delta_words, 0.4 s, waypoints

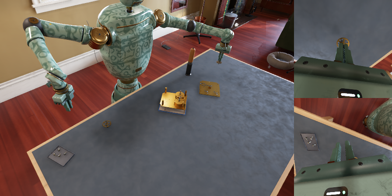R -422 711 698, 0 100 0, 22 0 97, 14. L 606 788 1339, 1 100 0, -87 1 50, 3. Base. Camera 866, 0 68 74, 100 0 0

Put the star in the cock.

R right 0 tipaway 0 L left 9 up 142 near 75 ccw 1 close 3 B500500500
